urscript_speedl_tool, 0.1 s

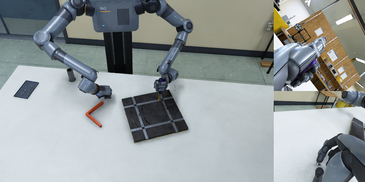R -205 1072 968, -11 97 20, 93 3 37, 2, tips 18 33 107, 25 60 109, 6 44 74, -13 41 67. L 80 904 919, -92 -23 -32, -36 18 91, 0, tips 70 -93 79, 25 -47 84, 6 -38 74, -13 -39 73. Base. Camera 1087, 0 73 69, 100 0 0

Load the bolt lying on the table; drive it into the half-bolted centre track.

speedl(in_tool([0.001, 0.003, 0.004, 0.00, 0.00, 0.00]), a=5) # right
rq_move(248) # right
set_thumb([0.000, 0.000, 0.000]) # right
set_index([0.000, 0.000, 0.000]) # right
set_middle([0.000, 0.000, 0.000]) # right
set_ring([0.000, 0.000, 0.000]) # right
speedl(in_tool([0.000, 0.000, 0.000, 0.00, 0.00, 0.00]), a=5) # left
rq_move(255) # left
set_thumb([0.000, 0.000, 0.000]) # left
set_index([0.000, 0.000, 0.000]) # left
set_middle([0.000, 0.000, 0.000]) # left
set_ring([0.000, 0.000, 0.000]) # left
set_base([0.000, 0.000, 0.00])
